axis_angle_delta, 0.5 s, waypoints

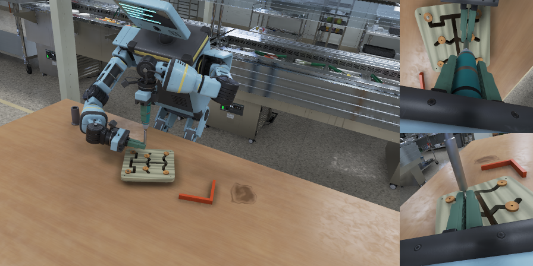R 515 134 102, -33 93 -13, 94 34 0, 3. L 512 143 243, 0 -1 -100, -98 -19 0, 30. Base. Camera 1470 762 838, -81 -32 -50, -42 90 11

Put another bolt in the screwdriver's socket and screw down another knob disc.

right position: 0.0 0.0 0.0; gripper: 0.0
left position: 0.1 0.0 0.0; rotation: 0.01 0.02 1.00 16.1; gripper: 0.1
base: 0.0 0.0 0.0
